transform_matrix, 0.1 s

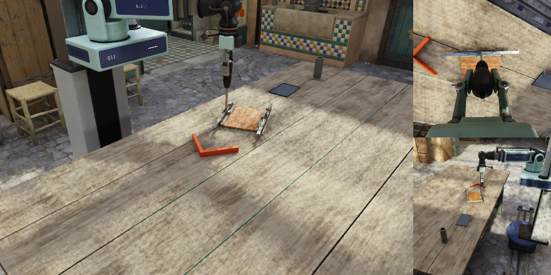R 501 205 196, 0 0 -100, -41 91 0, 37. Base. Camera 1292 -750 610, -60 63 -50, 73 68 0
matrix: -0.911 -0.412 -0.002 0.501 -0.412 0.911 -0.001 0.205 0.002 0.000 -1.000 0.196; gripper: 0.037
base: 0.000 0.000 0.000

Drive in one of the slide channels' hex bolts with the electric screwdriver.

matrix: -0.911 -0.412 -0.004 0.501 -0.412 0.911 -0.002 0.205 0.004 0.000 -1.000 0.192; gripper: 0.000
